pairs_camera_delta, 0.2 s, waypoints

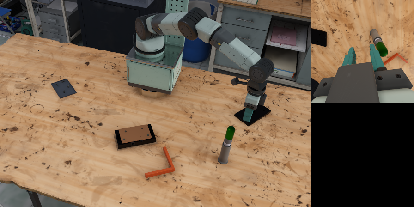R 383 46 1342, -3 75 66, -42 59 -69, 37. Camera 1161, 3 -75 -66

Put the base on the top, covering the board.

position x=+38 y=-16 z=+23 rotation rx=-0.4 ry=+12.7 rz=+11.2 grip=-4
